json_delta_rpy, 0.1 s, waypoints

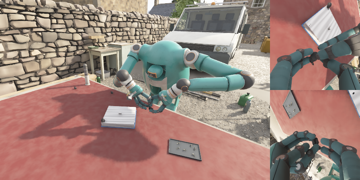R 440 125 879, -26 62 -74, -4 -77 -64, 25, tips 0 -21 146, 12 21 146, -12 20 147. L 431 146 864, 25 -63 -74, -25 -77 58, 13, tips 0 16 145, 12 -13 145, -12 -17 146. Base. Camera 1048 486 1312, -72 -55 -43, -61 79 2

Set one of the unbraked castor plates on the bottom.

{"right": {"position": {"x": -3.2, "y": 8.6, "z": -10.2}, "rotation": {"roll": 0.0, "pitch": -0.1, "yaw": 0.0}, "thumb": {"thumb_x": 0.0, "thumb_y": -0.9, "thumb_z": 0.1}, "index": {"index_x": 0.0, "index_y": 0.9, "index_z": -0.1}, "middle": {"middle_x": 0.0, "middle_y": -0.1, "middle_z": 0.0}}, "left": {"position": {"x": -0.7, "y": -0.3, "z": 0.4}, "grip": 0.00, "thumb": {"thumb_x": 0.0, "thumb_y": -7.7, "thumb_z": -2.9}, "index": {"index_x": 0.0, "index_y": 2.8, "index_z": -1.0}, "middle": {"middle_x": 0.0, "middle_y": 7.2, "middle_z": -2.3}}, "base": {"forward": -0.6, "left": -0.1, "turn_left": 0.0}}
